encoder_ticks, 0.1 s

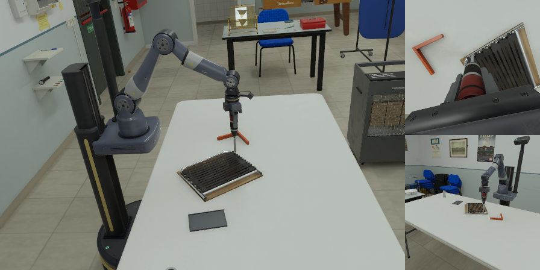R joints 5 45 73 1 62 154, 576 -41 194, -1 1 -100, 35 -94 -1, 37. Torso joints 531. Base. Camera 640 -1583 986, -12 87 -48, 99 9 -10
2104,2564,2878,2056,2757,3805,37,531,0,0,2048

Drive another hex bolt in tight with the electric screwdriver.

2154,2612,2786,2108,2842,3742,0,531,0,0,2048
